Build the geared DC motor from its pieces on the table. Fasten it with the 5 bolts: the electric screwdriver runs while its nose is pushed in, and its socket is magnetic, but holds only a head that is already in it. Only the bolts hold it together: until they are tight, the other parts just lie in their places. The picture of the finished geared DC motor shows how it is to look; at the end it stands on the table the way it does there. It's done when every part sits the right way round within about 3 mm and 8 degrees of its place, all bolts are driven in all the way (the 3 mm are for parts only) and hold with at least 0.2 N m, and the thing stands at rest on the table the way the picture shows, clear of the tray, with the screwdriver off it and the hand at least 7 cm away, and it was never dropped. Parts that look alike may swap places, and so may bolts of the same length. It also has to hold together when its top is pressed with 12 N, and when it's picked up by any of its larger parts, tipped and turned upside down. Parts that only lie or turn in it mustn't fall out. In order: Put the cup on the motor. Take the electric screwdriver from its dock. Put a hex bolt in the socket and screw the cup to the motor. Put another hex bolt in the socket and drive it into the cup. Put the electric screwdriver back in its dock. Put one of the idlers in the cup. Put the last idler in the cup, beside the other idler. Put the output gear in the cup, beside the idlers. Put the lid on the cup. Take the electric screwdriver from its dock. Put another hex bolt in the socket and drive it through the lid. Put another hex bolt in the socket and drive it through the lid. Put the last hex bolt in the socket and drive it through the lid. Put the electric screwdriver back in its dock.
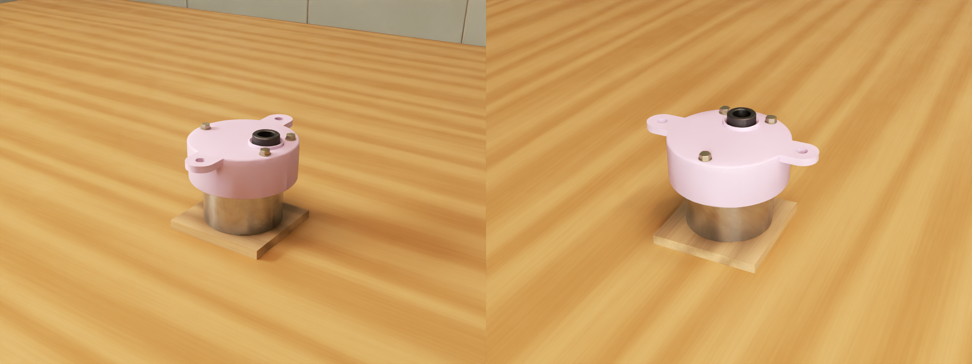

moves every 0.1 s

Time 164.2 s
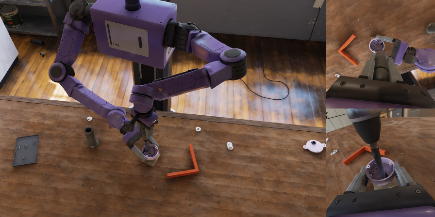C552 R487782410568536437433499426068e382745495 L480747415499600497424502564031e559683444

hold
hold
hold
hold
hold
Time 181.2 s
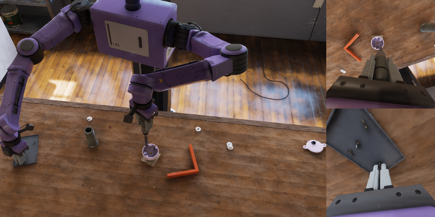C552 R345790405494598481593499464007e358712495 L481734414500600497424502565031e559678445

R500502500500500500493
hold
hold
hold
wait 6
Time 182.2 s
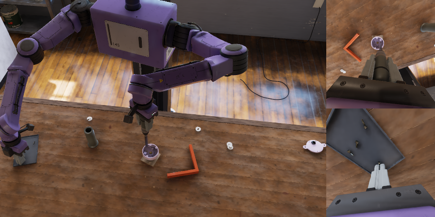C552 R345790405494598481593499463002e358712495 L481735414500600497424502565031e559678445

hold
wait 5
R499502501500500500515
R499502501500500500507
hold
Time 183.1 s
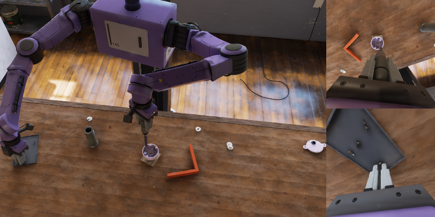C552 R345790405494598481593499463007e358712495 L480734415500600497424502565031e559678445

hold
hold
R500502500
hold
R500501500
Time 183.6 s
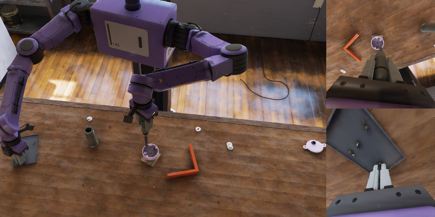C552 R345790405494598481593499463007e358712495 L481734414500600497424502565031e559678445

R501500500
R501495501
R501490502 L500499500
R501487503
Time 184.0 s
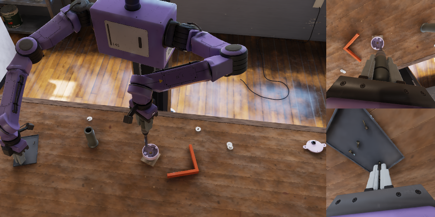C552 R345789405494598482593499463007e357711495 L480735414500600497424502565031e559678445

R501487502
R501492502
hold
hold
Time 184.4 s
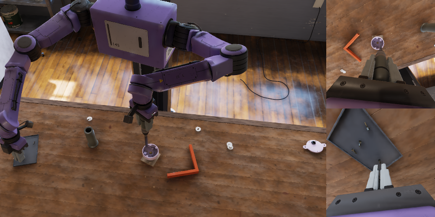C552 R346786406494598482593499464007e356709496 L481735414500600497424502565031e559678445

R500499500
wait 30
R500501500
R500503501
R500507501
